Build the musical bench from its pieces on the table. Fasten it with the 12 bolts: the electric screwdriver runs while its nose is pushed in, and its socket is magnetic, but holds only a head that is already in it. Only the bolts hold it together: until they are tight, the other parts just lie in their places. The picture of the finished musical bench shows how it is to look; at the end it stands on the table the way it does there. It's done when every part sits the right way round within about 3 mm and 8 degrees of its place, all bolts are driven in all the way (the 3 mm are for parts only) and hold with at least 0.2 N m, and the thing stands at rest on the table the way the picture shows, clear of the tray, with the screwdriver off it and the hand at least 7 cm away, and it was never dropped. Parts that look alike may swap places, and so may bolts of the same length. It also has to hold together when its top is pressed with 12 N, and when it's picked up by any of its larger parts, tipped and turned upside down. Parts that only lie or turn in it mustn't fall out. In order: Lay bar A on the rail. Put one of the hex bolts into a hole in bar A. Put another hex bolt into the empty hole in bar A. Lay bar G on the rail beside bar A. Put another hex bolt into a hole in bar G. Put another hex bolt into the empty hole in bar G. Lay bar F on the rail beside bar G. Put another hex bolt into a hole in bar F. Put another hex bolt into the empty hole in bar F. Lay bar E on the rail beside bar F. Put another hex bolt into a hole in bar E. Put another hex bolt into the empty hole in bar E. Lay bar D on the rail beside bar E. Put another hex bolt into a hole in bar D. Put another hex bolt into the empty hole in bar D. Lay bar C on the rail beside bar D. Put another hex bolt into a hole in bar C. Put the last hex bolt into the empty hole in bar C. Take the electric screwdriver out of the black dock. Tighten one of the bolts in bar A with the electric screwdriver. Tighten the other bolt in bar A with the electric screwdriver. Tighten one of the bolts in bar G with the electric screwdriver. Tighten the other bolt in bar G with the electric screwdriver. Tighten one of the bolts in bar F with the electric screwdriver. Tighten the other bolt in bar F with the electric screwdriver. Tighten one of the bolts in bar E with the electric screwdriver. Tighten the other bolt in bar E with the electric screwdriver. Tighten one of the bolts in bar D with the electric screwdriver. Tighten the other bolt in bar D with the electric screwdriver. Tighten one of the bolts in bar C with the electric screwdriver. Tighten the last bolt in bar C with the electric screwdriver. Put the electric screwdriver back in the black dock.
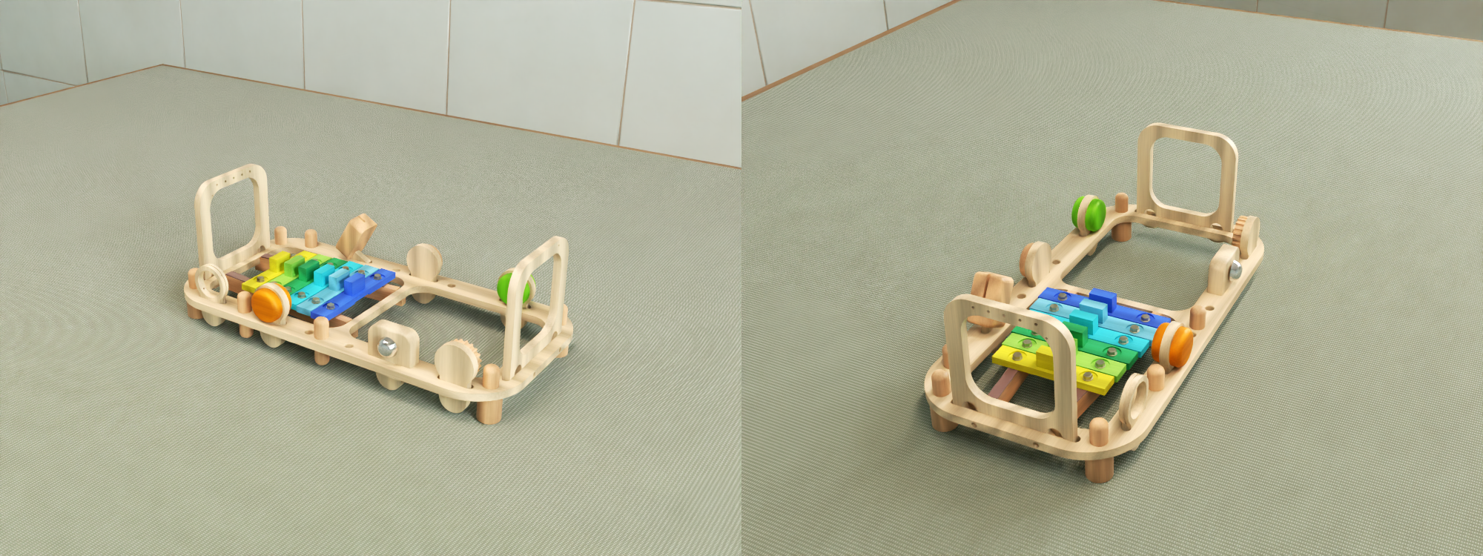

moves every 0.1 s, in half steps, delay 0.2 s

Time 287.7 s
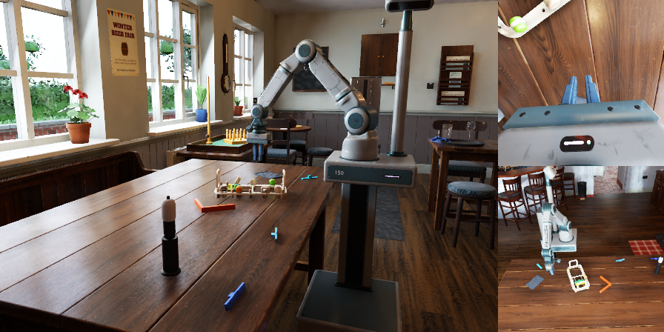C510 R513578708499600499406499535015e566452682

R530504582522442498500
R530506582523442502500e522498526
R528508582522440504500
R530514584519440505500
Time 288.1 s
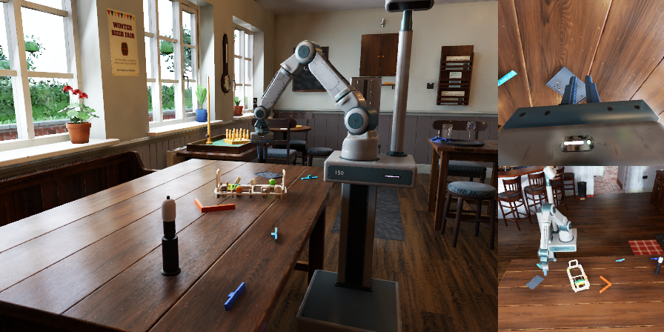C510 R519579725498599516400499492015e569452685

R530526589517442506500
R529540586512446507500
R525552574509452505500
R517556551505464504500
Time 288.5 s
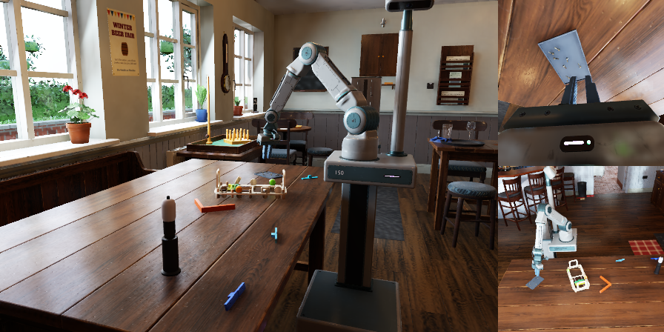C510 R524582741487596524411499455015e574454693

R510556530504474501500
R506546513502482501500
R501532503500490500500
R499516502500496500500
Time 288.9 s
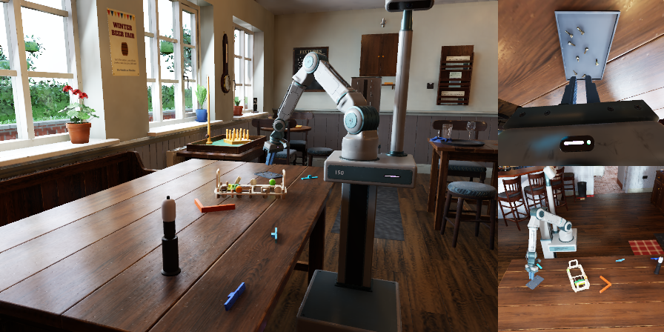C510 R528595753477595523429500430015e579465709

R500506500
hold
hold
hold
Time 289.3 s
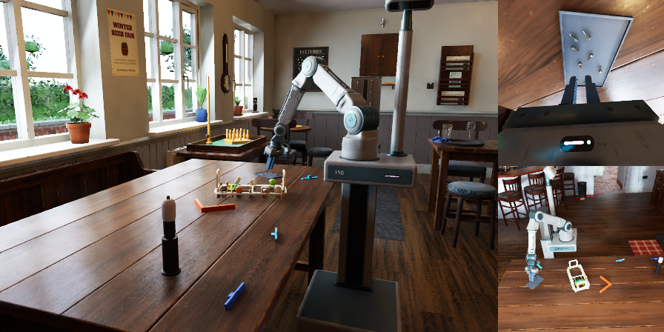C510 R528598753476595522431500428015e579467710

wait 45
R501500498501500503500
R501502498506500507500
R502506494511498511500
R504506491516498519500
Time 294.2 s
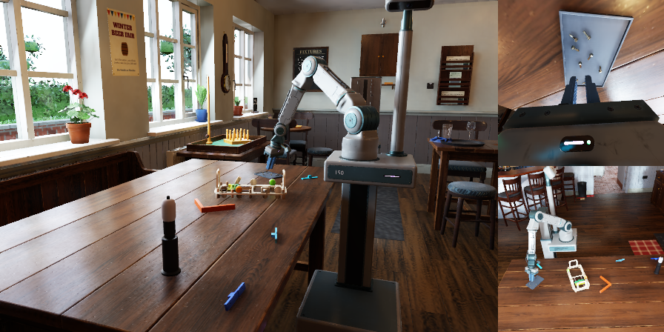C510 R528598753475594523431499428015e577466708

R507504492522500526500e405510429
R507502494526500527500
R503502497528500528500
R506506500526500527500
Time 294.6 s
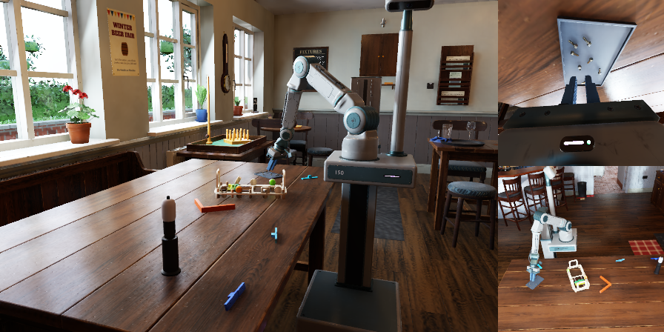C510 R529599752461585535431498427015e560468696

R506508500525500525500
R504506500521498519500
R503506499516498515500
R501504498509500510500
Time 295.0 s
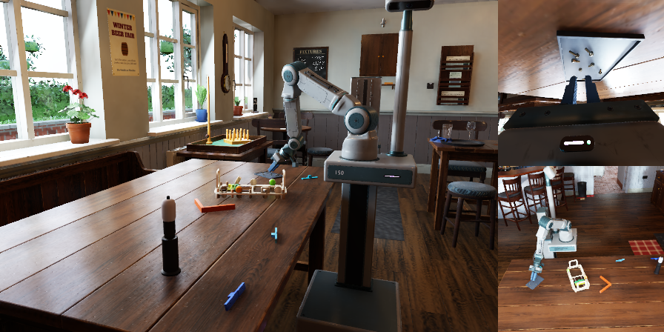C510 R530600752448571547432499427015e553475695

R501506496504500506500
R499508497
R501510498
R498508499
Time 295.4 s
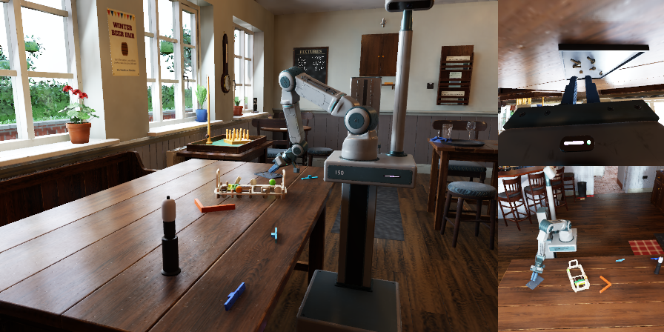C510 R530601751442563552432499426015e550481696

R500506500
R500506500
R500506500
R500506500
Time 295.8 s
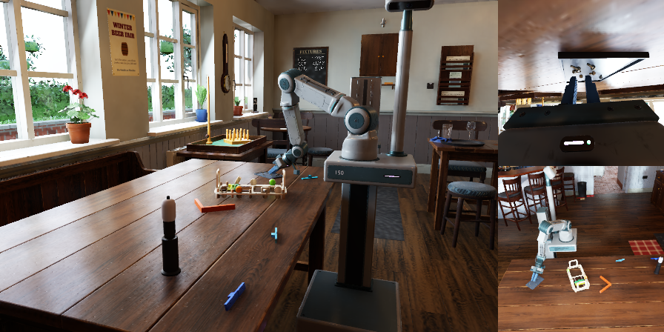C510 R530603751442563552433499426015e550482697

R500506500
hold
hold
R501506498498500499496
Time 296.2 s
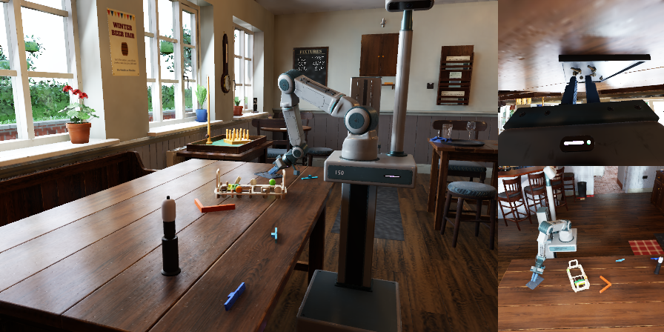C510 R530603752442562553433499426015e550483697

hold
R501506498499500497497
hold
R501506498498500499497
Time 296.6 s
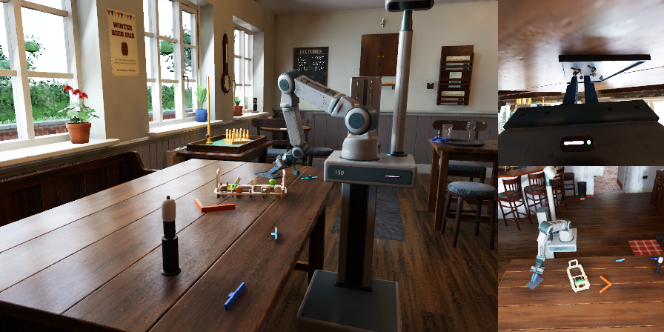C510 R530603752442562553432500426007e550483697

hold
hold
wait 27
R500500500
R498486499496500494500
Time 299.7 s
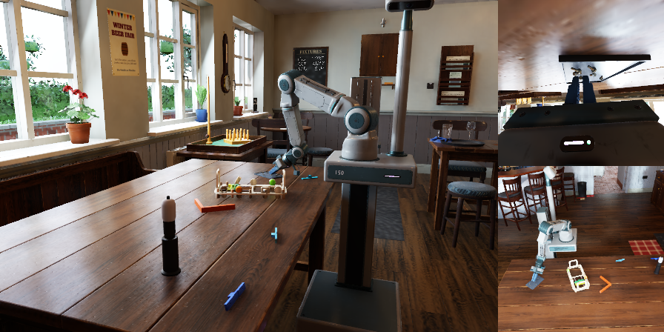C510 R530603752442562553432499426006e550483697

R496468499488500487500
R495450496474500473500
R495448496466500465500
R498458495473500470500
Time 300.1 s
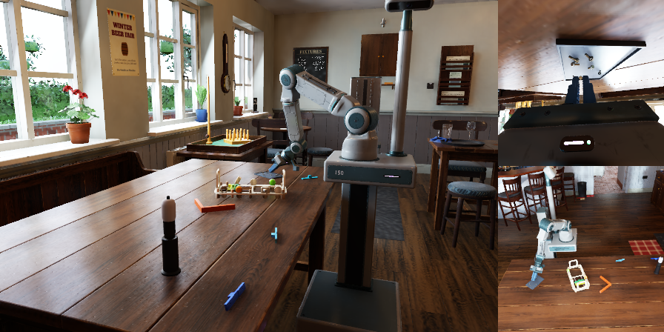C510 R530599751446569548432499426006e552478695

R499470491479500477500
R494476487480500479500
R496476488482500480500
R495478490484500481500
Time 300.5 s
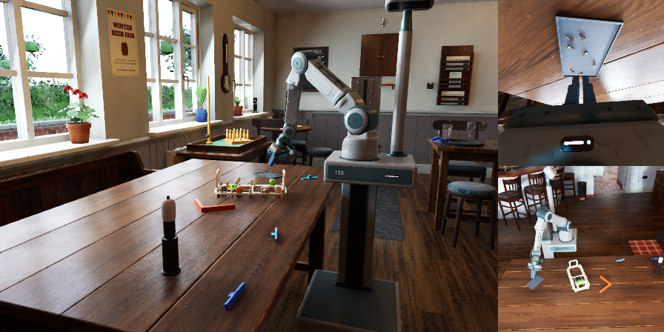C510 R529591749462587533432499426006e565461693

R491476486484498481500
R488474482484496481500
R487476478482496480500
R485480473481496482500
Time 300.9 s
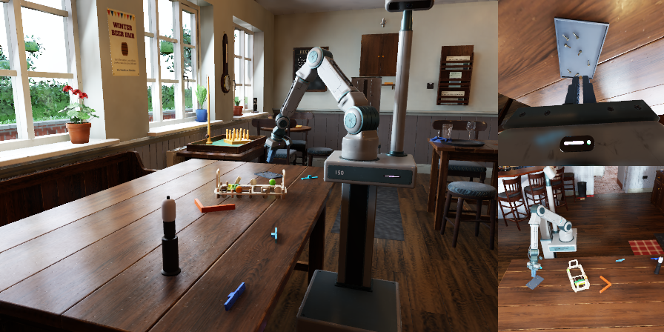C510 R528586746475594522432500426006e583458704

R481482460481482478500
R475482448478462472500
R471484442482448474500
R473488442488442480500
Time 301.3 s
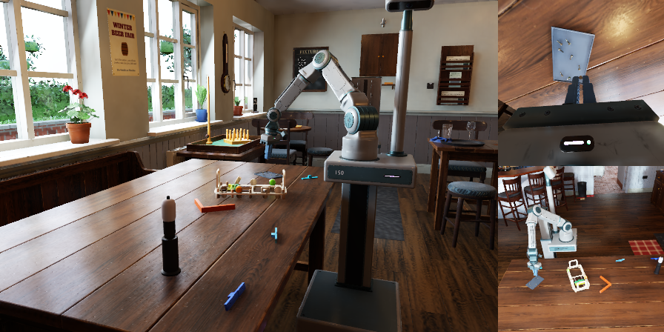C510 R524581738492600505444500417006e591463712

R477490442495440490500
R479490445500438496500
R480490447500436500500e496504500
R479494449498436499500
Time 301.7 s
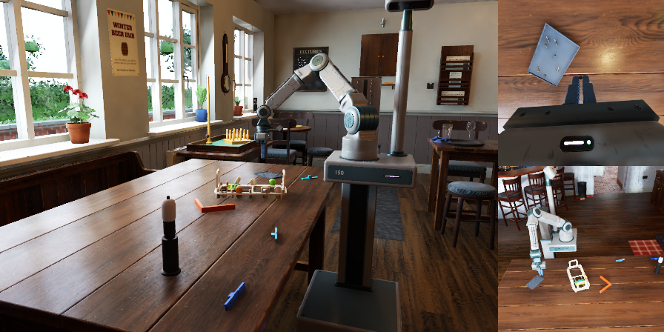C510 R519579727501600499479499402006e588465713

R481498450498438499500
R481498450500438500500
R483498450500438500500e492508503
R482498452500436500500
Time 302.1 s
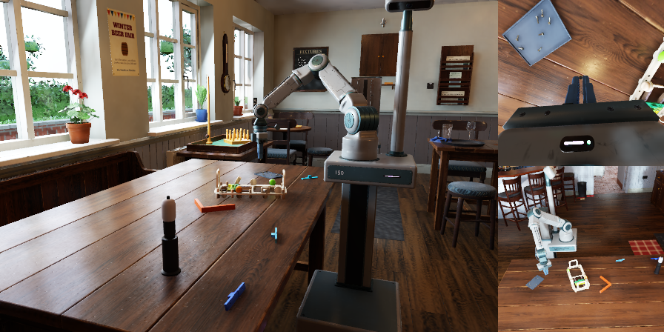C510 R515578716502600499526499403006e586466712

R481500454500436500500
R481500454500436500500e488512504
R485500456503438499500
R488498459503438497500
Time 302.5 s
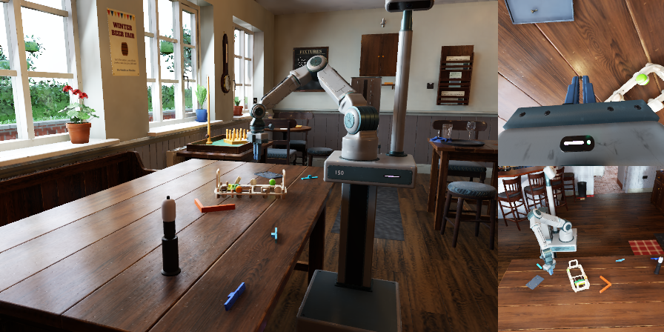C510 R511577705502600500567499426006e584467713

R485498456505438498500e478508496
R485500456508438497500
R484502457512438496500
R482504457516438498500e469502481
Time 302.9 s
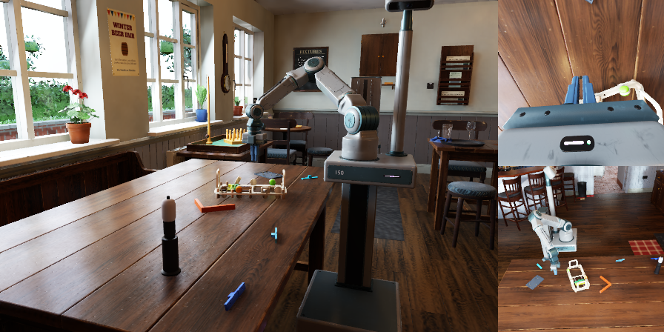C510 R508577695503600506595499470006e578469712

R484502457515440499500
R488502459516440502500
R487502461518440505500
R488502459518440505500e483490478
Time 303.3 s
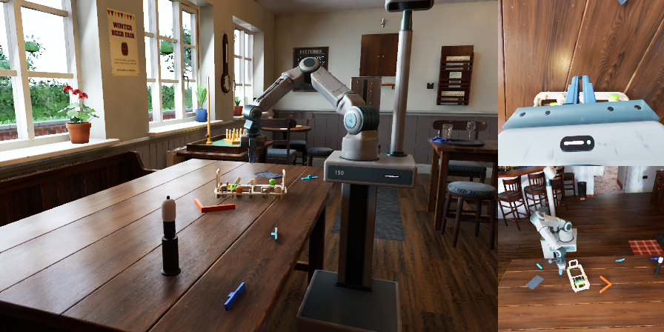C510 R505578687498598518599499515006e572469707

R486502458517440506500
R484506457515440510500
R483508455513440511500e488496487
R484510453511438511500
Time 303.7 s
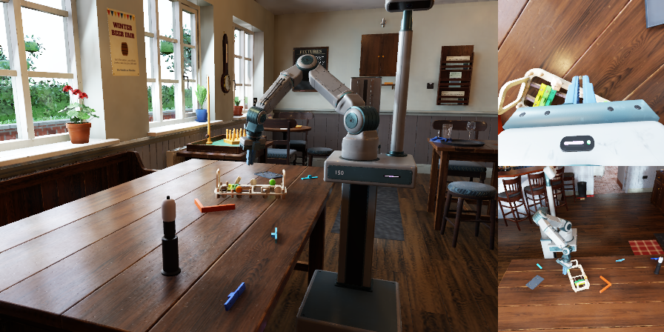C510 R502579679485596525586500552006e569467703

R480512452509438510500e488508498
R478516451508438512500
R476522450505440510500e486522508
R478528451503444508500
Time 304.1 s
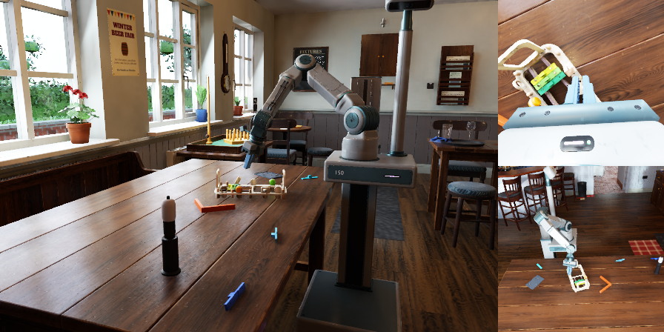C510 R497581668464591521549499587006e566468701

R481534460502452505500
R485538473500460504500e483536515
R489532485499470502500
R493522495497482501500
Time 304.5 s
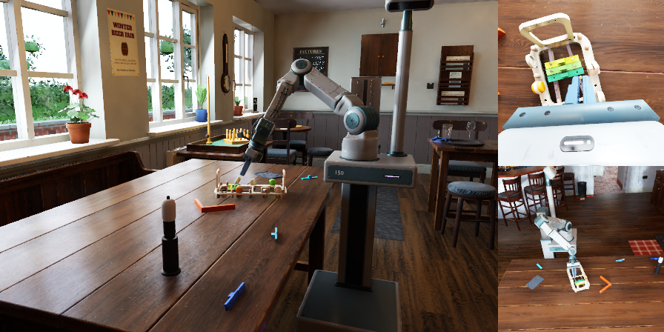C510 R493587660456589509517499598006e562472702

R496512499499492502500
R499504502500498500500
hold
R500500500500500500500
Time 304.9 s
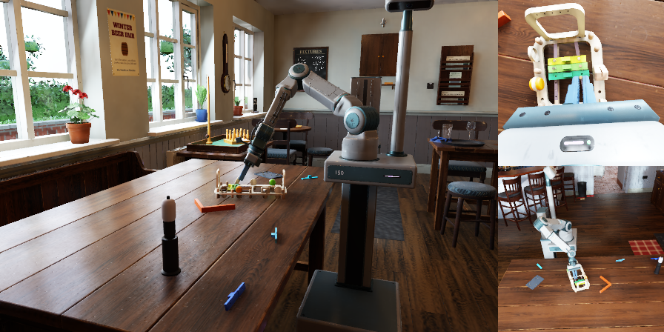C510 R492592659454589503506499600006e561477704

hold
hold
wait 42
R497504501
R493510502
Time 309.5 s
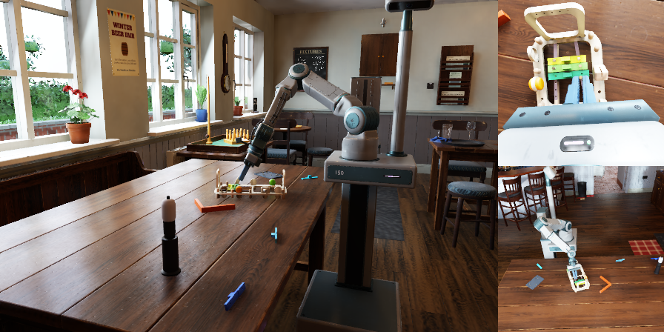C510 R492592659454589503506500600006e561477704

R491516501
R494514500
R497510501e497514507
R497506501
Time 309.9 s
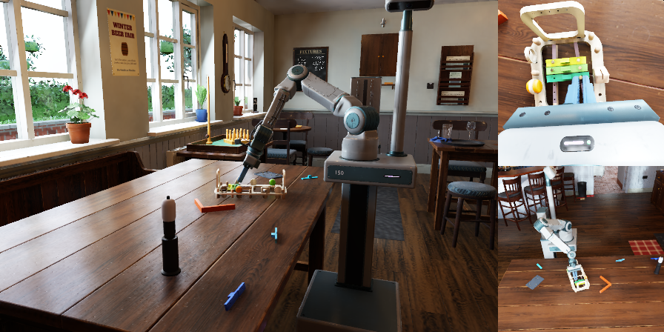C510 R490595659455589503506500600006e559479704

R499506502
R500506500
R500506500
R500504500
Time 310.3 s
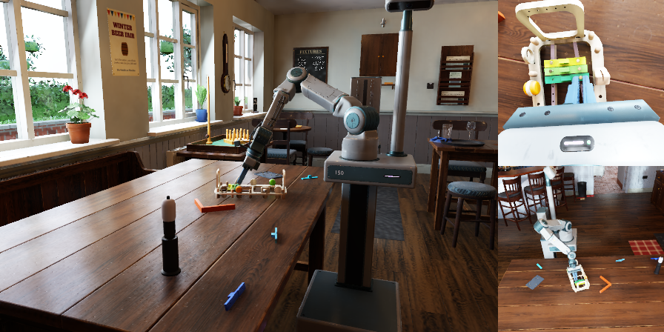C510 R490596659454589503506499600006e559481705

R500504500
R500504500
R499502502
R499502502
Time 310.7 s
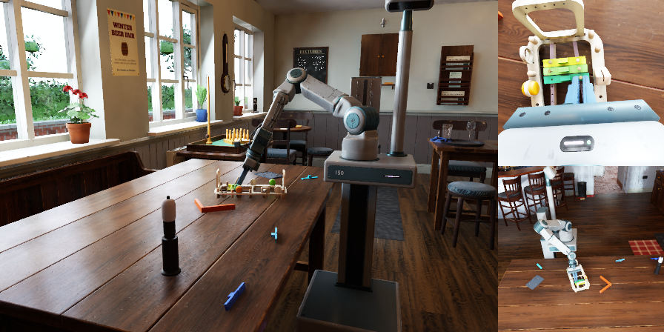C510 R490597659454589503506500600006e558482706

hold
R499504502
R497502501
R497500497
R500498496
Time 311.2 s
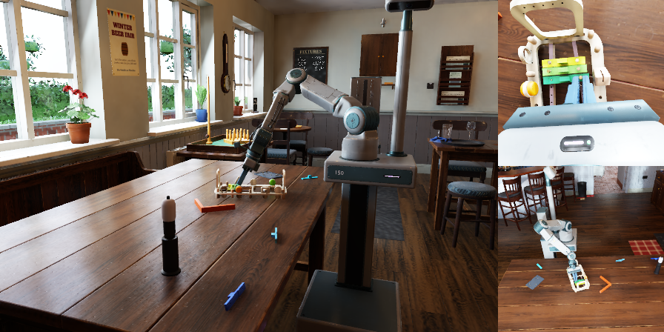C510 R490597660454589503506500600006e558482706

R503498497
R504500500
R504500501
R500500500
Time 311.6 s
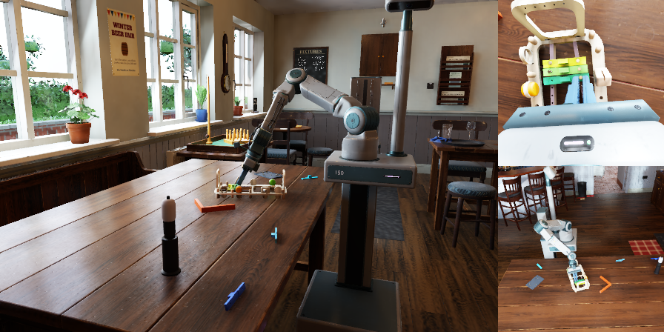C510 R490597659454589503506499600006e558482705

R498500499
R498502499
R498502499
hold
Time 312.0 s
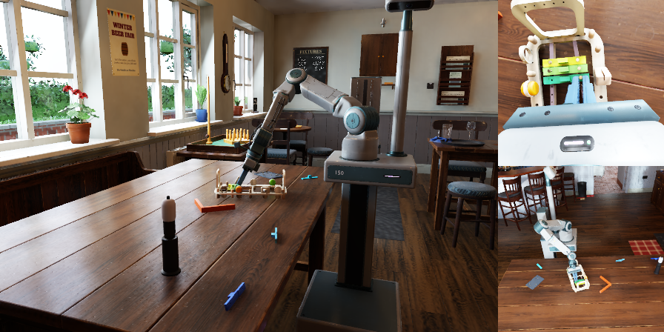C510 R490597659454589503506499600006e558482705

hold
hold
hold
hold
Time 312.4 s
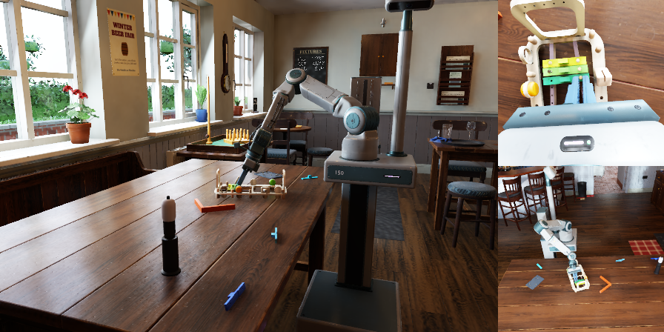C510 R489598659454589503506500600006e558483705

hold
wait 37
R500502500
hold
R500502500
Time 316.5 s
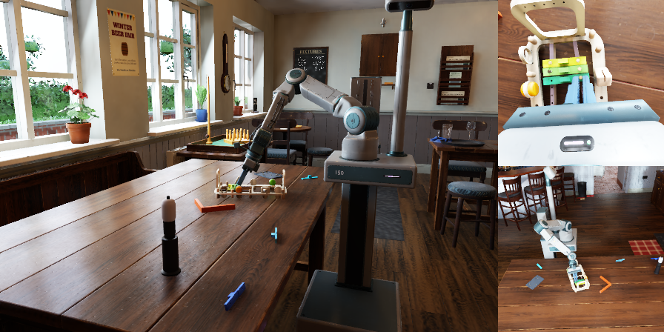C510 R489598659454589503506500600006e558483705

R500502500500500500505
hold
hold
hold
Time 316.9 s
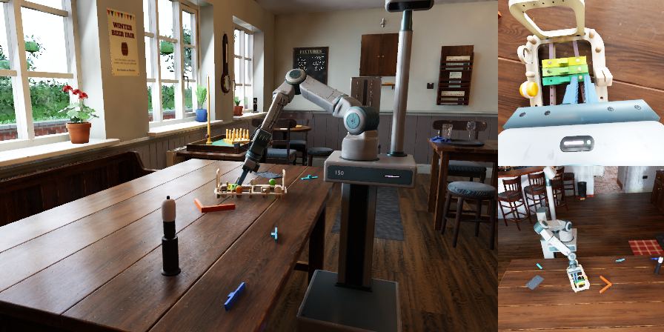C510 R489598659454589503506499600011e557483705

R501494498500502500500
R503478499500504500500e508484497
R507460505500514500500
R520446516499534497500
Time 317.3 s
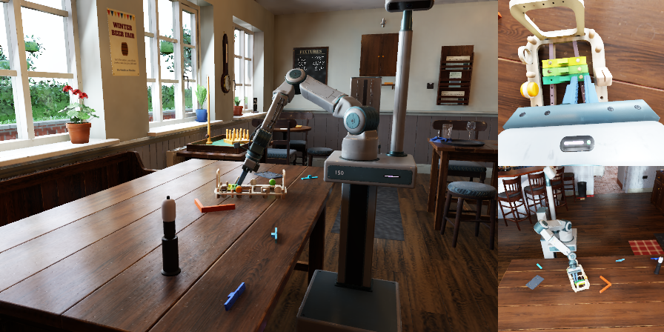C510 R490597659455589503507499600011e558483705

R529446530500552496500e525452486
R531456542498562495500
R528472549497564492500e517474494
R524484550495564490500
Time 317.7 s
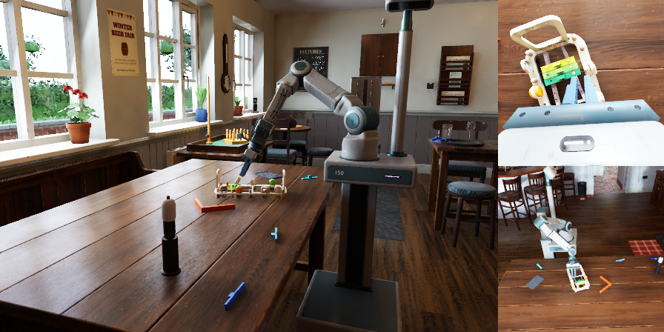C510 R494587664459590515534500594011e562474703

R521488547494562489500e506494500
R519490544491562490500
R519492544490562492504e511502511
R519492544488562491500
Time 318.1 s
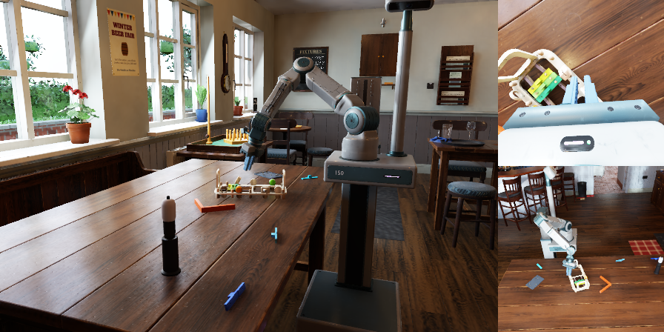C510 R499583674475593527573500569011e565470702

R518492543486562492500
R515492544485562494497e519506522
R516494543484562496500
R516498541484562498500
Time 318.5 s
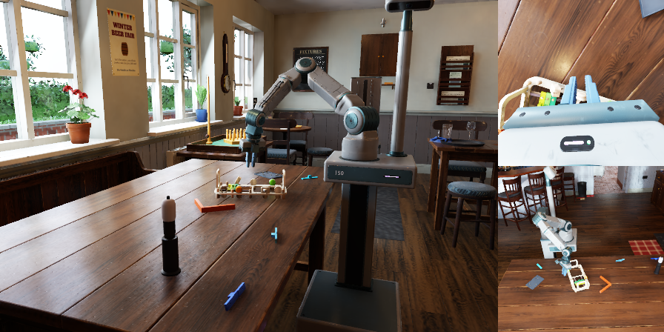C510 R504581684495597524597500523012e569470706

R516498541485560501500e527508523
R517498539485560501500
R518500541486562503500
R515500540485562505505e536504524
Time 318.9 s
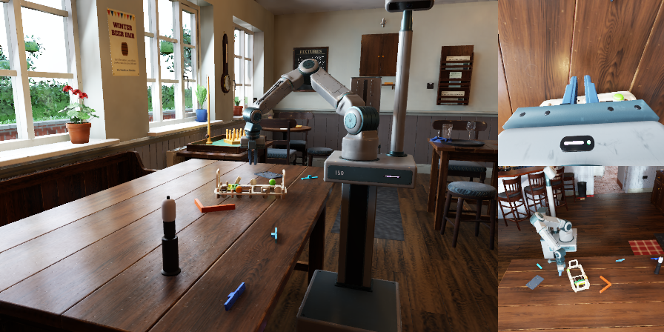C510 R507580691503599514599500484012e573472710

R512500541486562508500
R513500544487562510497
R516500543487562510500e542496518
R516498543489560511500
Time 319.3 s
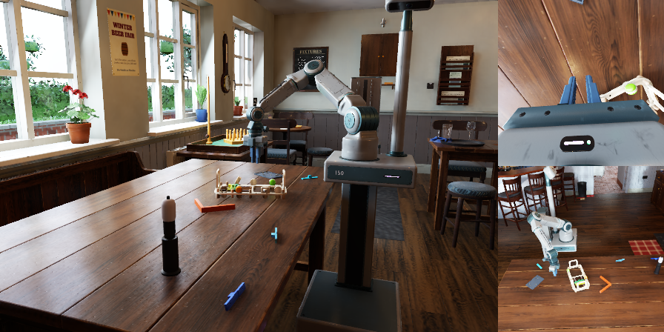C510 R510580700502600502581500441016e580472715

R515500544492560510500e527472491
R515500544494562510500e512456470
R515500544496564511500
R518500548498562512500e513466477
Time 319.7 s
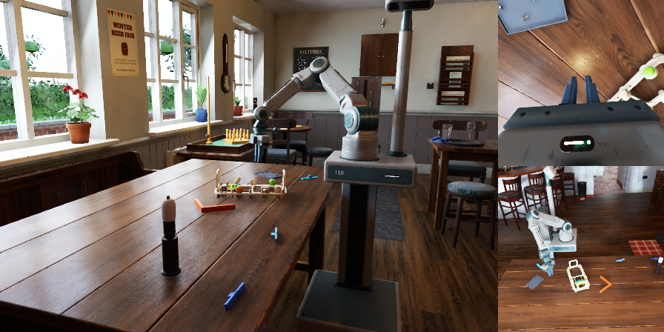C510 R513580710492600496541499409014e588466714

R522502549498562512500e506466472
R521502547499562513500
R520504548501562513500
R522506549502562511500
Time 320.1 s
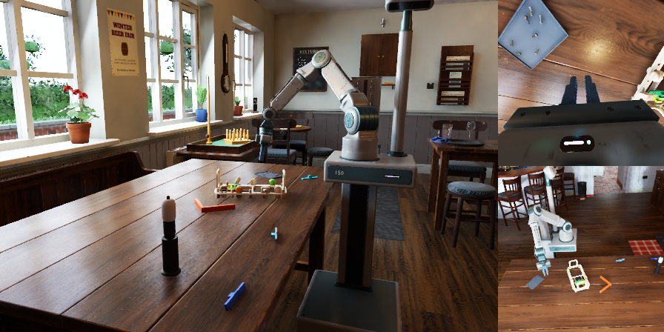C510 R517581721482598500495499400014e590460709

R523506552505562510500
R523510552505562510500
R524514554505562508500
R527520558506564507500
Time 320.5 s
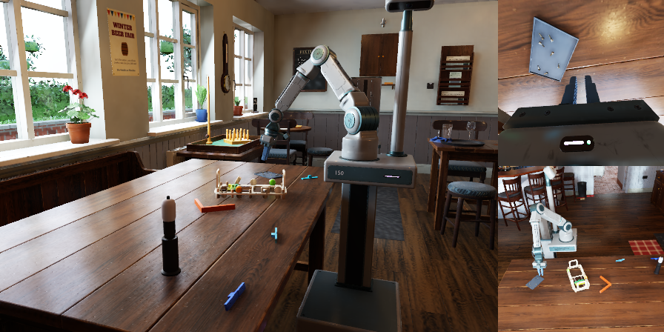C510 R521583732477596512451499413014e586455702

R523526556507562505500
R521536551505560504500
R518544543504554501500
R513550527503544499500
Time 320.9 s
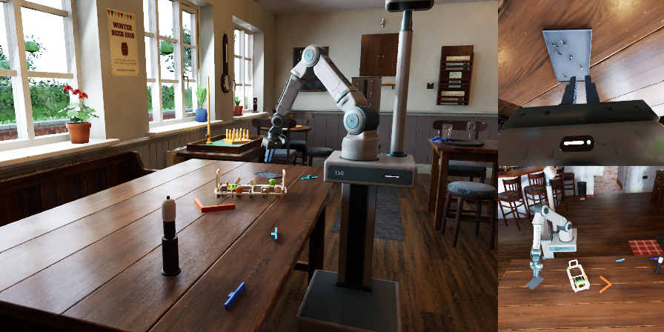C510 R526587743480595524421499439014e577456697

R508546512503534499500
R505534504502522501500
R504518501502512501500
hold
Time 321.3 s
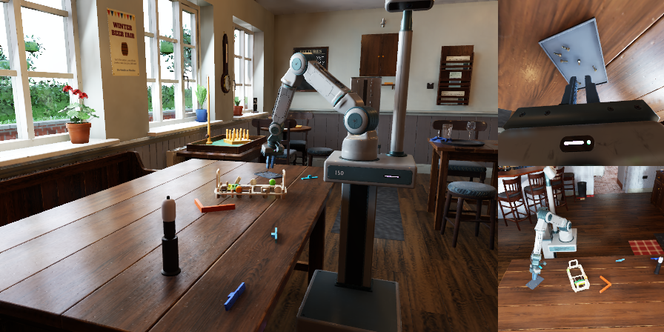C510 R529597748488595530406499466014e563463693

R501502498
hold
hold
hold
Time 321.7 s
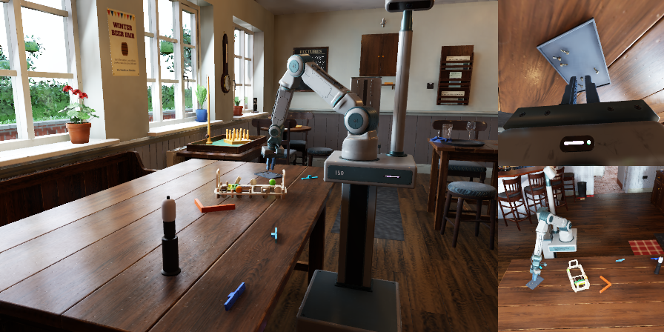C510 R529598748489594531405499469014e560465692

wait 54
R498498506
R494496515500498500500
R490494526500496500500
R486496537500494500500
R487500538500494500500
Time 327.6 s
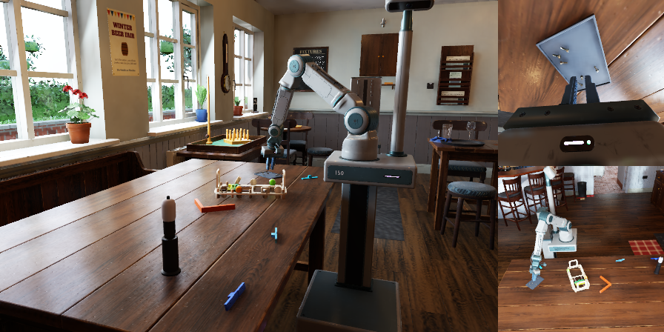C510 R528598750489594531405499468014e561466694

R492506527500494500500
R496506511
hold
hold
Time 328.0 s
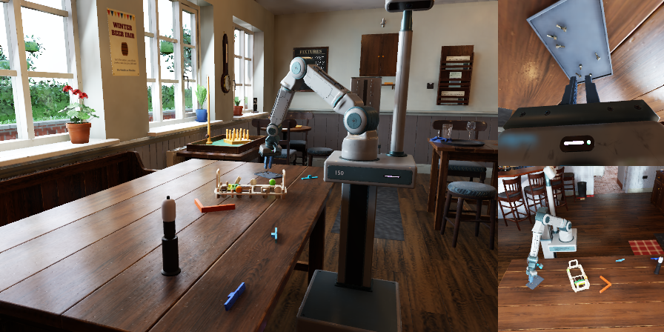C510 R526598757488594531407499464014e564468699

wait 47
R500502500
R501504498506500502500
R501506496513502505500
R501506492522502509500
